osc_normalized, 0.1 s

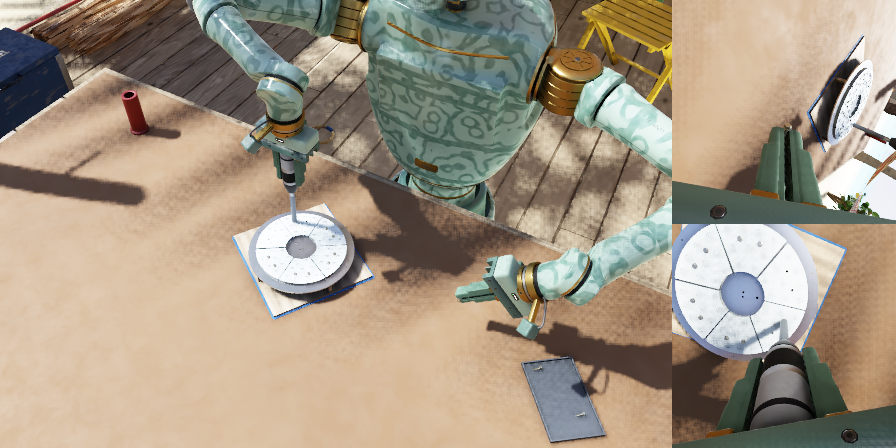R 478 -165 175, 0 1 -100, 1 -100 -1, 33. L 503 227 85, 12 -76 -64, 9 -64 77, 2. Base. Camera 1157 339 976, -57 -34 -75, -51 86 0

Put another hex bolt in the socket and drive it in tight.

[0.000, 0.000, 0.000, 0.000, 0.000, 0.000, 0.59, -0.009, -0.029, 0.009, -0.020, -0.092, -0.072, 0.90, 0.000, 0.000, 0.000]
